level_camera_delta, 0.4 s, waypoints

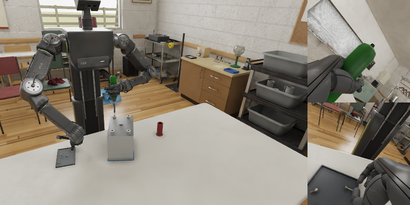R -424 767 922, -24 97 -3, -13 0 99, 4, tips 15 27 90, 15 51 92, 5 37 62, -8 34 56, -18 32 50. L -238 420 1015, -79 -11 -60, -61 23 76, 0, tips 14 -45 102, 17 -65 105, 3 -38 104, -10 -50 102, -23 -51 91. Base. Camera 791, 2 44 90, 100 -5 0

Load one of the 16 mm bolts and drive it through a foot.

R501501500500500500499t500499500m500500500l500500500 L500500500500501501500t500475486i500508500m502513493r500500500l501501500 B500499500
